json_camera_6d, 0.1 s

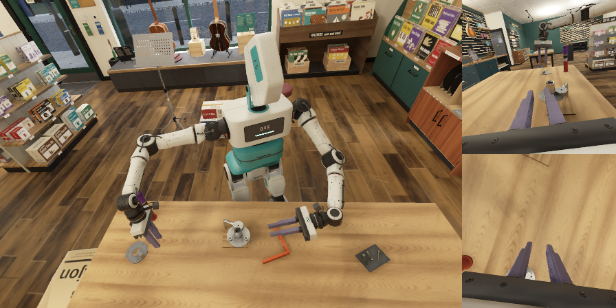R -328 388 974, 26 79 55, 10 55 -83, 34. L 173 321 920, -96 25 12, -8 -67 74, 25. Base. Camera 1038, -10 -73 -67
{"right": {"position": [-0.328, 0.388, 0.974], "rotation": [0.960, -0.273, -0.067, 0.098, 0.548, -0.831], "gripper": 0.034}, "left": {"position": [0.173, 0.321, 0.920], "rotation": [-0.266, -0.696, -0.667, -0.085, -0.672, 0.735], "gripper": 0.025}, "base": [0.000, 0.000, 0.000]}

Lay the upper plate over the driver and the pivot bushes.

{"right": {"position": [-0.373, 0.408, 0.986], "rotation": [0.944, -0.067, -0.322, -0.215, 0.616, -0.758], "gripper": 0.034}, "left": {"position": [0.173, 0.322, 0.920], "rotation": [-0.266, -0.696, -0.667, -0.084, -0.673, 0.735], "gripper": 0.025}, "base": [0.000, 0.000, 0.000]}
